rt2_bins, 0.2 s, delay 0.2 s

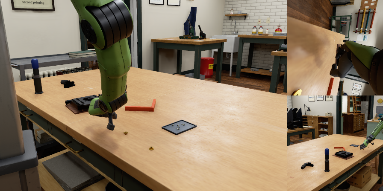R 331 -408 38, 55 -58 -60, 74 68 2, 13, tips 18 28 107, 18 66 108, 6 44 74, -10 40 66. Base. Camera -517 -125 389, 85 -45 -29, -47 -88 -1

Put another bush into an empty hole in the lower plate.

0 121 126 128 150 134 112 221 128 128 128 128 128 128 128 128 128 128 128 128 128 128 128
